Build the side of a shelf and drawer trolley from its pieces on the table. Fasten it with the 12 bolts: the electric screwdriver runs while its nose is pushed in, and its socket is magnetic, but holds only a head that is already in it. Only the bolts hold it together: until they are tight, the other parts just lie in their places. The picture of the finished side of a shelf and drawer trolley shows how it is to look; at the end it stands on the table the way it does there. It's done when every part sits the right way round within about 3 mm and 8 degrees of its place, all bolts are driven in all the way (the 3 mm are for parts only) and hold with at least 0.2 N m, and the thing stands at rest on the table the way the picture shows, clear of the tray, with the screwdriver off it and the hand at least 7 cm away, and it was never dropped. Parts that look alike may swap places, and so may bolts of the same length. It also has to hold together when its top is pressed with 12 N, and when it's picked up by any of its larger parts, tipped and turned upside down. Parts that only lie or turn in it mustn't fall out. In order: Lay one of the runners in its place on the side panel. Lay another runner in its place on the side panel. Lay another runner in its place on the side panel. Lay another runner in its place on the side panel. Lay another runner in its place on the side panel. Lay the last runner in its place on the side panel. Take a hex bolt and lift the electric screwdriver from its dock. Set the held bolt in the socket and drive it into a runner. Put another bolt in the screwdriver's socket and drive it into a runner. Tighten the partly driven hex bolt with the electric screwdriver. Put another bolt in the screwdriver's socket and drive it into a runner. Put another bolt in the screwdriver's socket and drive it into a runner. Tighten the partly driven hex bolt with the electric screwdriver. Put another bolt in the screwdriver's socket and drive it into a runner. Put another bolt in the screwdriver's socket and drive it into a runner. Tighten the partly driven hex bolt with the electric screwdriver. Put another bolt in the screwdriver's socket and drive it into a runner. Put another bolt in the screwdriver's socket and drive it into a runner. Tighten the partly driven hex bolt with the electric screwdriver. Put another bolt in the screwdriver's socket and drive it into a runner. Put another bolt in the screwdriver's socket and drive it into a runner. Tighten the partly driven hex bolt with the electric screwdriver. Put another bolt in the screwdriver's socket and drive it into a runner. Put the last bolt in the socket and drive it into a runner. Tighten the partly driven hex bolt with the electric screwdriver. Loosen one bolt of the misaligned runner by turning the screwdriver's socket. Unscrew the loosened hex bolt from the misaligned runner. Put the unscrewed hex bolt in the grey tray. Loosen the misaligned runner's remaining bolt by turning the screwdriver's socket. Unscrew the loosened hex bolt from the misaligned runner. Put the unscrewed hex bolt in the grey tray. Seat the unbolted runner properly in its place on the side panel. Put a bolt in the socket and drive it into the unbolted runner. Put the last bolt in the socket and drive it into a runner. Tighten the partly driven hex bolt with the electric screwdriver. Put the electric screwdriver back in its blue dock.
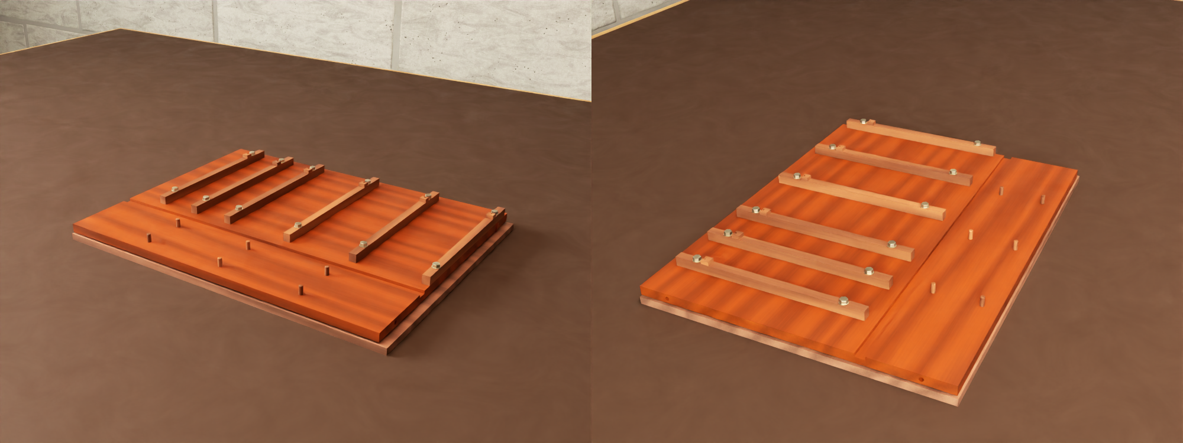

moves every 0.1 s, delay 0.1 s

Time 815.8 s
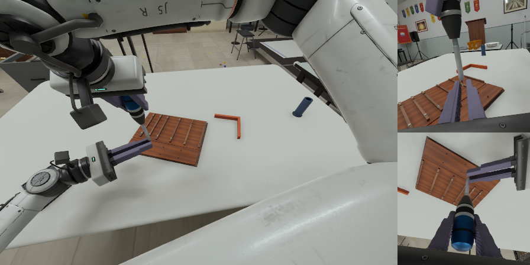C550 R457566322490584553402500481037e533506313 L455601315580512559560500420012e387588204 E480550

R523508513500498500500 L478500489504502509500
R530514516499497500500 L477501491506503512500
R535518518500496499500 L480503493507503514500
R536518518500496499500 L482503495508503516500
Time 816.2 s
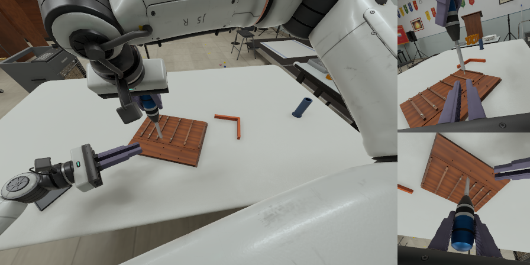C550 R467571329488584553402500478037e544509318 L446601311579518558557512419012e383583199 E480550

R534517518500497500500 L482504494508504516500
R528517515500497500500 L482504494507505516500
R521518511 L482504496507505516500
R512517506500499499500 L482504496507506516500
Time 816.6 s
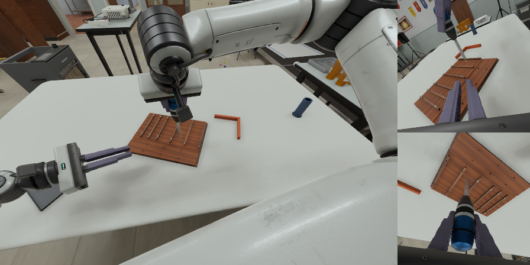C550 R481579337485584552404500473037e562515321 L437603308577531556547534418012e379577197 E480550

R505516502 L481505496507506515500
R501510500 L480504496507506515500
L481504495506507515500
L481504495506508515500
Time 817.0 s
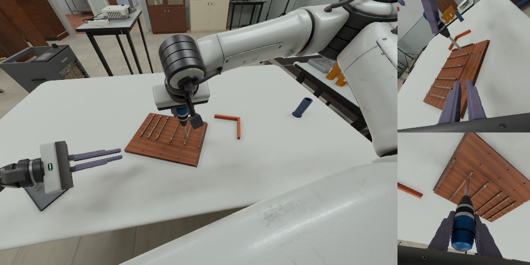C550 R485586339485584552404501472037e565518322 L429604306573543554529552419012e377572196 E480550

L482504495506508515500
R500499500 L482504495506509515500
R500499500500499501500 L482503495506509515500
L482503495505509515500
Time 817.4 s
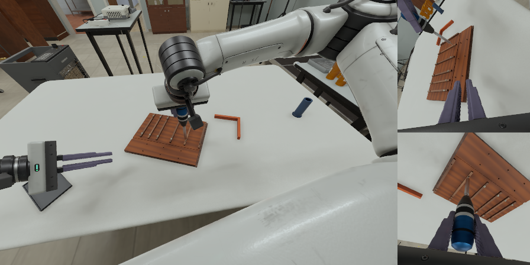C550 R485586339485584552404501472037e565518322 L420606304568555549505563422012e376569197 E480550

R500499500500500500500 L482503494505510514500
L481504494505510514500
L480504495505510514500
L480503495504511514500
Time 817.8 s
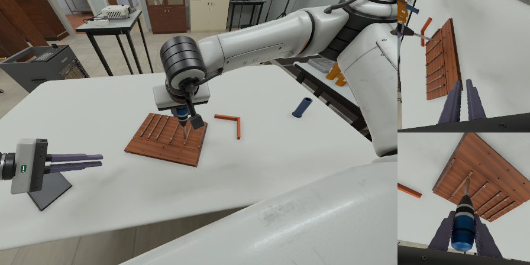C550 R485586339485584552404500471037e566519322 L412607302561566544479567429012e375566198 E480550

L480503495504511513500
L481503494503512513500
L481504494503512513500
L482504495503512513500
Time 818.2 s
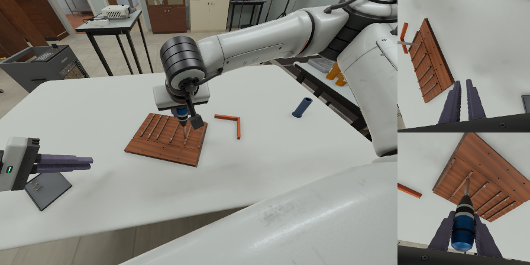C550 R485586339485584552404500471037e565519322 L403608300553576538453564439012e374564199 E480550

L481504494503513513500
L481503494502513512500
L481503494501513512500
L481503494501513512500
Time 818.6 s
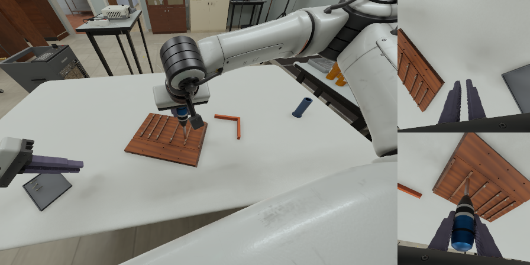C550 R485586339485584552404500471037e565519322 L395609297545584531431555453012e373563201 E480550

L481504495501514512500
L481504495501514511500
L481503494501514511500
L481503494500515511500
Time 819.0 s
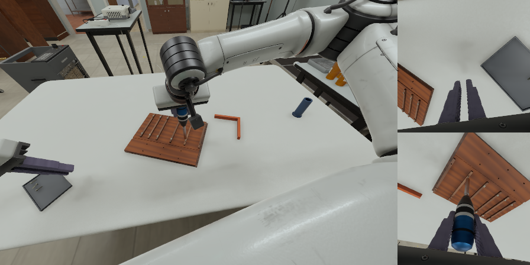C550 R485586339485584552404500471037e565519322 L386610295535590524414541470012e373562204 E480550

L480501494500515511500
L480501494499515510500
L479502494498515510500
L480502495498515510500
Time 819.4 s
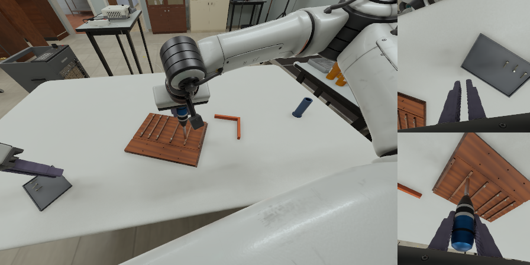C550 R485586339485584552404500471037e565519322 L378611293525595517404526492012e373561206 E480550

L481502494498515510500
L481503494498515509500
L481503494497515509500
L481502494497515508500
